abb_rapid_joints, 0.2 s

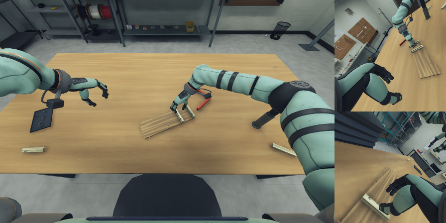R joints 79 41 -80 75 141 -73 -54, 492 -63 83, -4 -2 -100, -37 93 0, 30, tips 13 17 104, 18 60 105, 4 61 105. L joints 51 96 -37 132 102 -61 38, 420 253 251, 0 0 -100, -82 57 0, 36, tips 13 -15 105, 17 -64 105, 4 -63 105. Torso joints 233. Base. Head 0 48. Camera 142 1 585, 56 0 -83, 0 -100 0
T_ROB_R: MoveAbsJ [78.7,40.9,-79.6,75.5,141.2,-73.1,-53.8], vmax, fine, tool0;
T_ROB_R: g_MoveTo 30.3;
T_ROB_R: Set_thumb [12.8,17.5,104.5];
T_ROB_R: Set_index [17.8,60.1,105.2];
T_ROB_R: Set_middle [3.5,60.7,105.1];
T_ROB_L: MoveAbsJ [51.3,96.5,-37.3,132.2,102.5,-60.8,38.3], vmax, fine, tool0;
T_ROB_L: g_MoveTo 35.7;
T_ROB_L: Set_thumb [12.6,-15.1,104.5];
T_ROB_L: Set_index [17.5,-63.5,105.3];
T_ROB_L: Set_middle [3.6,-63.3,104.8];
Set_torso [232.7];
Set_base [0.0,0.0,0.0];
Set_head [0.0,48.0];

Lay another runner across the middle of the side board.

T_ROB_R: g_MoveTo 30.5;
T_ROB_R: Set_thumb [12.9,17.6,104.5];
T_ROB_R: Set_index [17.8,59.9,105.0];
T_ROB_R: Set_middle [3.6,60.0,105.0];
T_ROB_L: MoveAbsJ [51.3,96.4,-37.3,132.2,102.4,-60.9,38.4], vmax, fine, tool0;
T_ROB_L: g_MoveTo 35.5;
T_ROB_L: Set_thumb [12.7,-14.8,104.5];
T_ROB_L: Set_index [17.4,-63.7,105.3];
T_ROB_L: Set_middle [3.7,-63.3,104.8];
Set_base [-0.2,-0.4,-0.1];
Set_head [0.1,48.0];
